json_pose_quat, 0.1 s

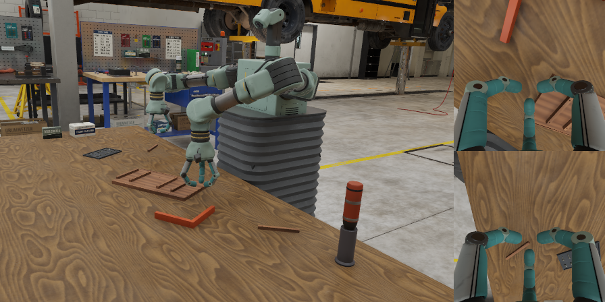R 409 -304 109, 0 1 -100, 91 -42 0, 28, tips 0 -22 132, 19 11 132, -19 11 132. L 494 245 58, -1 4 -100, 100 -9 -1, 28, tips 0 22 132, 19 -11 133, -19 -11 132. Base. Camera 1083 1269 502, -54 -80 -27, -84 55 4
{"right": {"position": [0.409, -0.304, 0.109], "rotation": [0.002, -0.841, -0.541, -0.003], "gripper": 0.028, "thumb": [0.000, -0.022, 0.132], "index": [0.019, 0.011, 0.132], "middle": [-0.019, 0.011, 0.132]}, "left": {"position": [0.494, 0.245, 0.058], "rotation": [0.017, -0.737, -0.675, -0.010], "gripper": 0.028, "thumb": [0.000, 0.022, 0.132], "index": [0.019, -0.011, 0.133], "middle": [-0.019, -0.011, 0.132]}, "base": [0.000, 0.000, 0.000]}

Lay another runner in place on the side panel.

{"right": {"thumb": [0.000, -0.022, 0.133], "index": [0.019, 0.011, 0.133], "middle": [-0.019, 0.011, 0.133]}, "left": {"position": [0.469, 0.312, 0.054], "rotation": [0.014, -0.656, -0.755, -0.009]}}
